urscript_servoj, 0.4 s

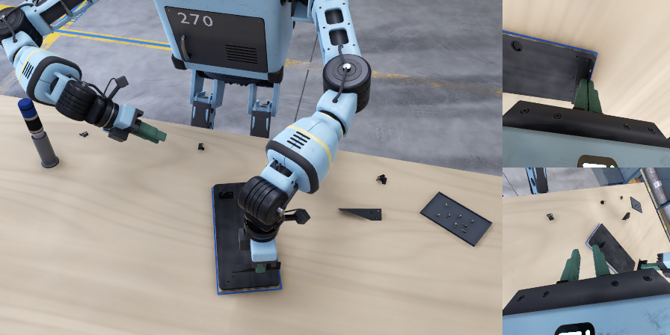R joints 85 45 -80 105 -64 60 56, 399 -69 164, -30 71 -64, 30 71 64, 24. L joints 99 24 -97 51 88 -72 -43, 641 244 76, 4 0 -100, 95 32 4, 0. Torso joints 454. Base. Camera 1184 347 959, -67 -15 -72, -23 97 1
servoj([1.4870, 0.7832, -1.4017, 1.8400, -1.1180, 1.0503, 0.9790]) # right
rq_move(199) # right
servoj([1.7358, 0.4131, -1.6945, 0.8954, 1.5301, -1.2639, -0.7473]) # left
rq_move(255) # left
set_torso([0.454])
set_base([0.000, 0.000, 0.0000])

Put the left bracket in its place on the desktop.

servoj([1.7124, 0.4211, -1.6968, 0.9168, 1.5141, -1.2419, -0.7294]) # left
